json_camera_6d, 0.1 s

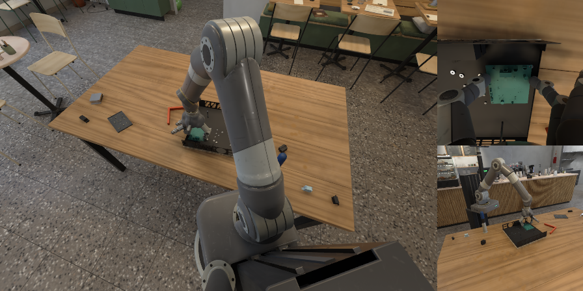R -123 -62 931, 0 53 85, -96 -24 15, 74, tips 0 -50 176, 30 124 157, 0 48 178, -30 124 157. Base. Head -15 58. Camera 800, 0 -53 -85
{"arm": {"position": [-0.123, -0.062, 0.931], "rotation": [-0.283, 0.814, -0.507, -0.959, -0.241, 0.149], "gripper": 0.074, "thumb": [0.000, -0.050, 0.176], "index": [0.030, 0.124, 0.157], "middle": [0.000, 0.048, 0.178], "ring": [-0.030, 0.124, 0.157]}, "base": [0.000, 0.000, 0.000], "head": [-0.264, 1.014]}

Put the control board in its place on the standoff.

{"arm": {"position": [-0.125, -0.064, 0.932], "rotation": [-0.283, 0.814, -0.507, -0.959, -0.241, 0.149], "gripper": 0.077, "thumb": [0.000, -0.051, 0.176], "index": [0.030, 0.125, 0.157], "middle": [0.000, 0.049, 0.178], "ring": [-0.030, 0.125, 0.157]}, "base": [0.000, 0.000, 0.000], "head": [-0.267, 1.014]}
